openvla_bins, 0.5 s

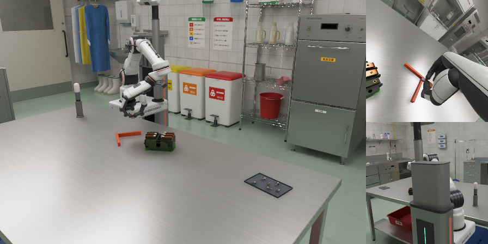R -259 -23 1578, -14 92 35, -92 0 -38, 0, tips 24 51 155, 26 80 156, 9 62 99, -14 58 89, -30 57 79. Base. Camera 598, -1 -95 -33

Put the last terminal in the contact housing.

173 141 93 118 28 91 0 128 128 128 128 128 128 128 128 128 128 128 128 128 128 128 128 128 128
